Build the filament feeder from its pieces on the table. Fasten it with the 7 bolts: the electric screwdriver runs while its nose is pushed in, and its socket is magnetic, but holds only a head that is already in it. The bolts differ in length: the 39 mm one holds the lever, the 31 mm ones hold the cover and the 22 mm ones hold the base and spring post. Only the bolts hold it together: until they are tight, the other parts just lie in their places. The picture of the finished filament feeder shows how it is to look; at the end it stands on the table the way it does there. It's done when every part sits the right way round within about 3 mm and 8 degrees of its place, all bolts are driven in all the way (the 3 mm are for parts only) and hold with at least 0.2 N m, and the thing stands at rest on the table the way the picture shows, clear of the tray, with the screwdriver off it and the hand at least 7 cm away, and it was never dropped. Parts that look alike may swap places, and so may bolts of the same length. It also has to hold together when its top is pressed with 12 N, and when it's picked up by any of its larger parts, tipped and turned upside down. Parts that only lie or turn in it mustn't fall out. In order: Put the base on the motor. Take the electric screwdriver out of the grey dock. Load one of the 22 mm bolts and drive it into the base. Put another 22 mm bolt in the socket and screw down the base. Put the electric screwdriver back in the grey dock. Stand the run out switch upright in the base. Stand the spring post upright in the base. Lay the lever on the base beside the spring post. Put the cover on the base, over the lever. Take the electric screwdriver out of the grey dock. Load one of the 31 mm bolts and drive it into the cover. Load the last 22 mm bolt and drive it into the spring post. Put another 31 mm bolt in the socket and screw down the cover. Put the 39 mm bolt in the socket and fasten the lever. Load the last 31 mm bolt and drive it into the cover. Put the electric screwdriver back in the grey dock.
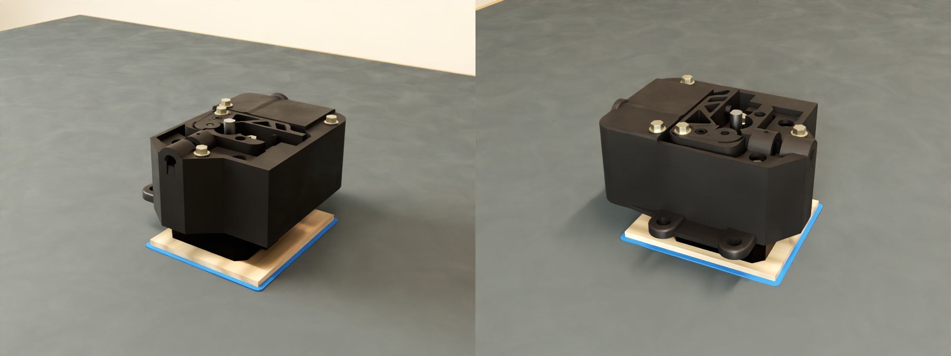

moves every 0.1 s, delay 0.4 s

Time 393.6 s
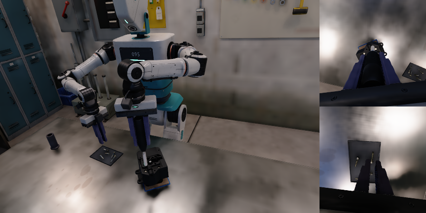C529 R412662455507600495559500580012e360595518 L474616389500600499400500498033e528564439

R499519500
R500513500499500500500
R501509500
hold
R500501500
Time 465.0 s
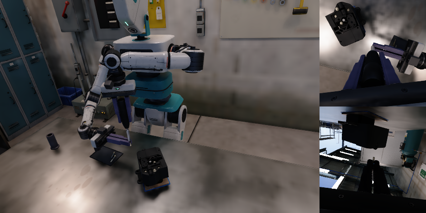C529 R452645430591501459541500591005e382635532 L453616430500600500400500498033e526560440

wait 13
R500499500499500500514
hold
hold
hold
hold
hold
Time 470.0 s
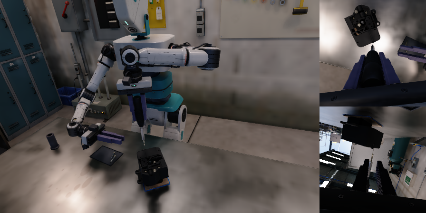C529 R442645435595514471527512596019e375629530 L472614426500600500400500498033e541559442

R486505501493482521500
R487506500493483522500
R488507500492483522500 L500498500
R489508500492482522500
R489510499493482522500
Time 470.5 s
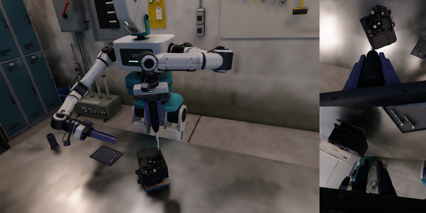C529 R435646436587549498486530594019e373612515 L485619423500600500400500498033e555564445

R490511498493483521500
R491511498493483521500
R492512498492483522500
R493513498492483522500
R494514498493484520500
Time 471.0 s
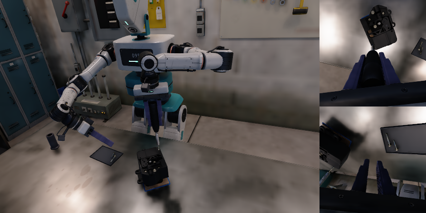C529 R428651436558580513443529577019e378598503 L485619423501600500400501498033e555564445

R495513499494485518500
R497511500495488515500
R498507499496492510500
R499504499498495506497
R500501500499498502496
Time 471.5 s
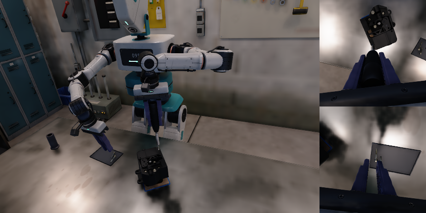C529 R425657435522597512416512553019e384591497 L485619423501600500400501498033e555564445

R500500501500500500509
hold
R500500500500500500497
R501500500500500500497
hold
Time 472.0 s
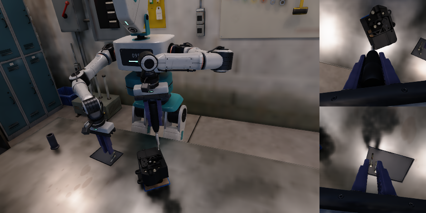C529 R424661435503600507408500540016e386590496 L485619423500600500400500498033e555564445

hold
hold
R499500500500500500497
hold
R500500500
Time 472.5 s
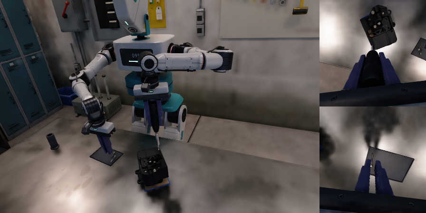C529 R424661435503600508408500540014e386590496 L485619423500600500400500498033e555564445

R500500500500500500509
hold
hold
hold
hold
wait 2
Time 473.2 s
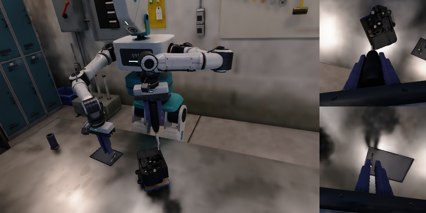C529 R424661435503600508408500540011e387590496 L485619423500600500400500498033e555564445

hold
R500500500500500500503
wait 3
R500499500500500500497
hold
hold
R500500501500500500496
hold
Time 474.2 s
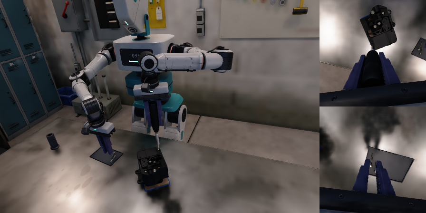C529 R424661435503600508408500540016e387590496 L485619423500600500400500498033e555564445

hold
hold
hold
R500500500
hold
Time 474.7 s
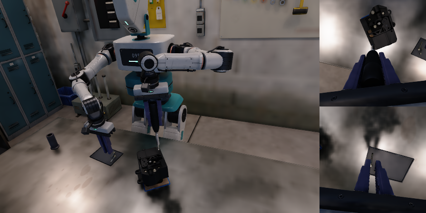C529 R424661435503600508408500540012e386590496 L485619423500600500400500498033e555564445

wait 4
L500500501
L500501501
L500502501
L500502501
L500502501
R500500500 L500502500
L500504500
L500505500
L500504500
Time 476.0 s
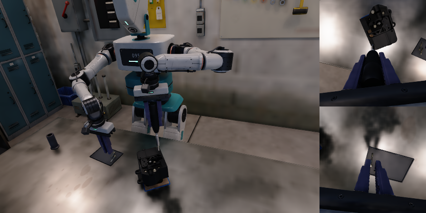C529 R424661435503600508408500540012e386590496 L485620423501600500400501498033e555564445

L500504500
L500504500
L500504501
L500503501
L500503500501500501500
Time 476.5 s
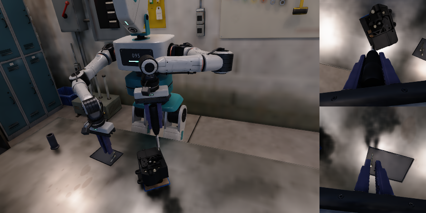C529 R424661435503600508408500540012e387590496 L485623423501600500400501498033e555565445

L499503500
L499502500
L500499500
L500499500
hold
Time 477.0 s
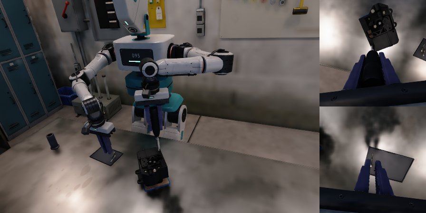C529 R424661435503600508408500540012e387590496 L485625423500600500400500498033e556566445

hold
hold
hold
hold
hold
hold
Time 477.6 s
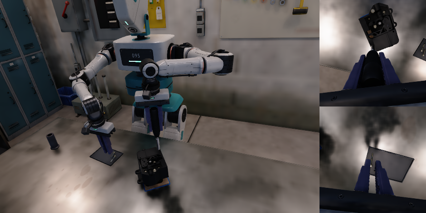C529 R424661435503600508408500540012e387590496 L485626423500600501400500498033e556567445

hold
L499500501
L499502501
L499504501
L499506501
L500506501
L500505501
L500506500
L499506500
L499506500
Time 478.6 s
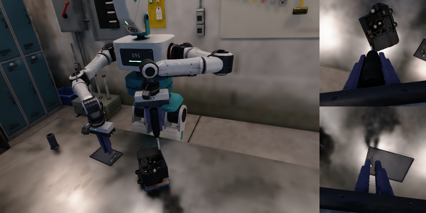C529 R424661435503600508408500540012e387590496 L485626423501600500400501498033e555567445

L500506501
L500507501
hold
hold
hold
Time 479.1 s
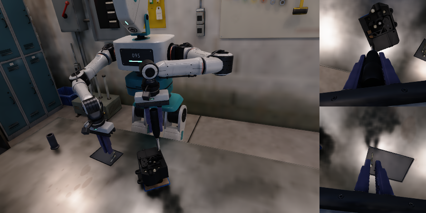C529 R424661435503600508408500540012e387590496 L485627423501600500400501498033e555567445

L499507500
hold
hold
L500507501
hold
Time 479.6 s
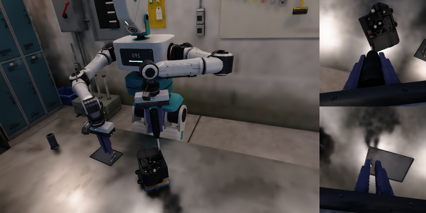C529 R424661435503600508408500540012e387590496 L485627423501600500400501498033e556567445

hold
hold
L500507500
hold
hold
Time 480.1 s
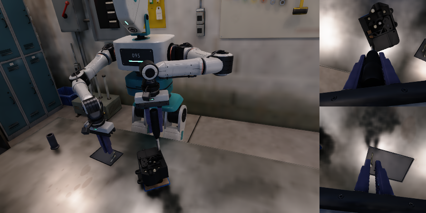C529 R424661435503600508408500540012e387590496 L485628423501600500400501498033e556567445

L499507501
hold
hold
L500507500
hold
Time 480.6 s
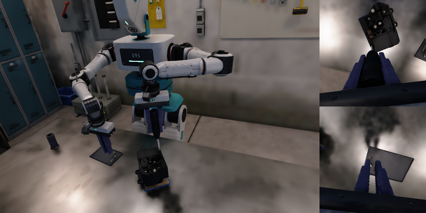C529 R424661435503600508408500540012e387590496 L485628423501600500400501498033e556568445

hold
L500507501
hold
hold
L499507501
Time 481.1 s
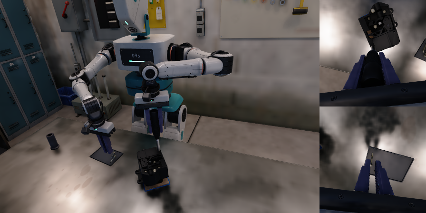C529 R424661435503600508408500540012e387590496 L485628423501600500400501498033e555568445

L499507501
hold
hold
hold
hold
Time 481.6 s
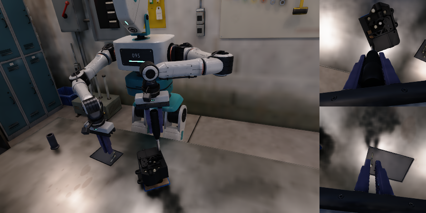C529 R424661435503600508408500540012e387590496 L485628423501600500400501497033e556568445

hold
hold
Le495548498
Re500500500
Le500523501
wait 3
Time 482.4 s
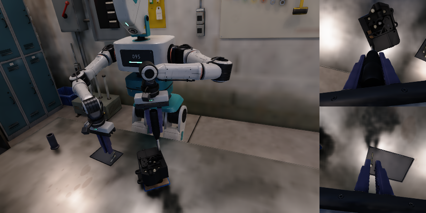C529 R424661435503600508408500540012e386591496 L485628423501600499400501498033e554574444

hold
hold
hold
hold
hold
hold
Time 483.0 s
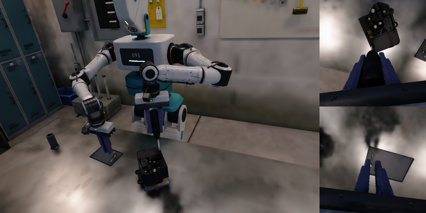C529 R424661435503600508408500540012e387590496 L485628423501600500400501498033e554579444

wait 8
R500504500499500500500 L499505501
R500509500498500501500 L500502501
R500516500497500502500 L499499501
R501522500495500502500 L499496501e501494500
R501523500495500502500 L499492501e501488500
R500519501 L500486501
R500513501 L500484501
R500510500499500500500e499508501 L500489500e500490500
